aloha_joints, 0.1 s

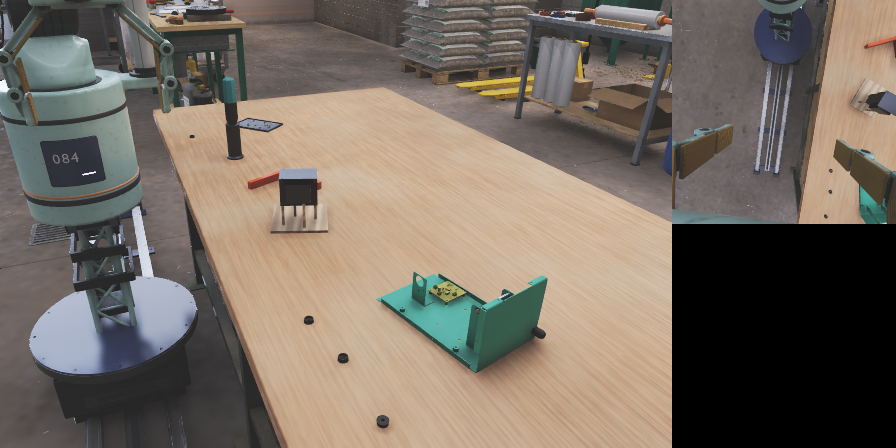R joints -10 23 121 -1 36 10, 631 100 308, 0 0 -100, 0 100 0, 176. Torso joints 155. Base. Camera 1501 128 538, -82 34 -46, 38 92 0
[-0.168, 0.408, 2.112, -0.009, 0.622, 0.168, 1.00, 0.155, 0.000, 0.000, 0.000]

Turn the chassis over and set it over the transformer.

[-0.226, 0.460, 2.053, -0.004, 0.615, 0.205, 1.00, 0.155, 0.000, 0.000, 0.000]
